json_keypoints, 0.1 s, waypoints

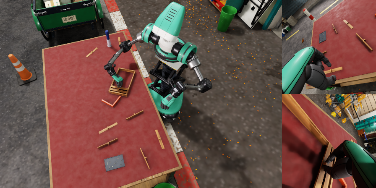R 545 -179 48, 32 19 -93, -40 92 5, 0, tips 14 37 124, 16 55 125, 6 45 65, -10 42 57, -22 41 52. L 541 350 262, 0 -1 -100, -96 26 0, 14, tips 15 -26 124, 15 -67 126, 7 -43 75, -10 -40 66, -21 -39 59. Base. Camera 1233 755 1579, -41 -39 -83, -67 74 -2
{"right": {"points": [506.5, -202.0, 159.5, 548.8, -188.4, 47.6, 540.9, -170.1, 48.6], "thumb": [13.6, 37.1, 124.5], "index": [16.2, 55.1, 125.2], "middle": [6.4, 44.9, 64.8], "ring": [-10.4, 42.1, 57.2], "little": [-21.6, 40.9, 52.1]}, "left": {"points": [541.0, 351.2, 381.8, 524.7, 354.8, 261.7, 557.7, 345.8, 261.9], "thumb": [15.3, -26.0, 123.9], "index": [15.4, -67.0, 125.7], "middle": [6.5, -43.4, 74.5], "ring": [-9.9, -40.0, 66.1], "little": [-21.1, -38.8, 59.2]}, "base": [0.0, 0.0, 0.000]}

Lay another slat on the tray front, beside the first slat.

{"right": {"points": [505.3, -198.4, 155.9, 549.2, -188.2, 44.3, 541.3, -169.9, 44.6], "thumb": [15.2, 45.2, 122.1], "index": [17.2, 48.0, 123.3], "middle": [6.4, 44.4, 64.7], "ring": [-10.1, 42.0, 57.3], "little": [-21.1, 40.5, 52.6]}, "left": {"points": [541.2, 351.6, 381.3, 525.6, 355.1, 261.2, 558.5, 345.7, 261.5], "thumb": [15.4, -25.8, 123.9], "index": [15.5, -66.8, 125.0], "middle": [6.5, -43.3, 74.5], "ring": [-9.9, -40.0, 65.6], "little": [-20.9, -38.7, 59.2]}, "base": [0.0, 0.1, 0.000]}
